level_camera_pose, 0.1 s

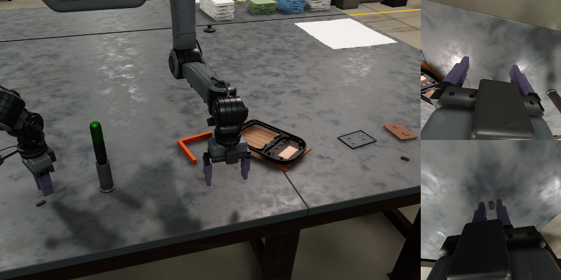R -463 707 803, 0 100 0, 69 0 -72, 26. L 47 666 803, 0 100 1, -96 0 -27, 94. Base. Camera 758, 0 56 83, 100 0 0
R384677451500600500569500428026 L512666451500600501404500473094 B500500500

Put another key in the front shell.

R382680450500600500570500428022
